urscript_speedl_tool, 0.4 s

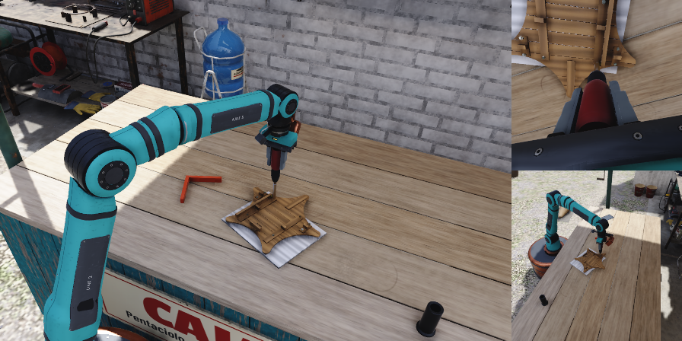R 82 798 1082, -1 100 -1, -88 0 48, 34. Base. Camera 1732, 1 61 79, 100 -2 0

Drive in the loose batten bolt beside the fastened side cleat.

speedl(in_tool([0.000, -0.002, 0.009, 0.00, 0.00, 0.00]), a=5)
rq_move(199)
set_base([0.000, 0.000, 0.000])
